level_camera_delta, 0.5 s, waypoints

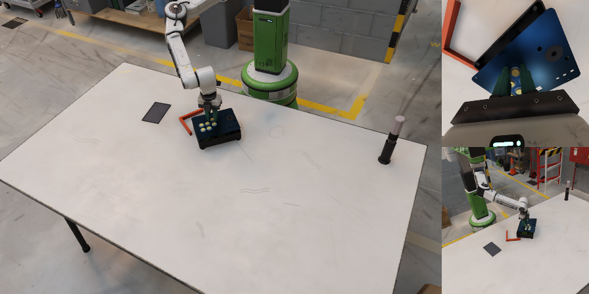R -133 1035 1162, 1 100 0, 97 0 -24, 23. Base. Camera 1897, -7 73 68, 100 9 0

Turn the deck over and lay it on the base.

R499531518498500500477
